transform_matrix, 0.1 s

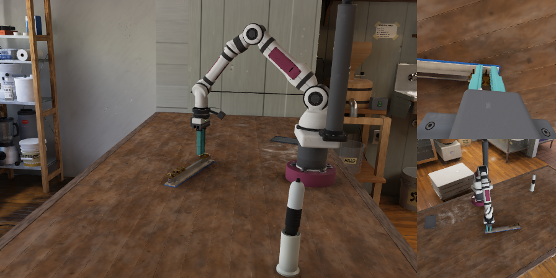R 402 -128 42, -1 0 -100, -34 -94 0, 13. Camera 251 1308 470, 8 -96 -25, -100 -9 2
matrix: 0.940 -0.342 -0.006 0.402 -0.342 -0.940 0.002 -0.128 -0.006 0.001 -1.000 0.042; gripper: 0.013

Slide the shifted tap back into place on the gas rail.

matrix: 0.940 -0.342 -0.006 0.401 -0.342 -0.940 0.001 -0.128 -0.006 0.001 -1.000 0.041
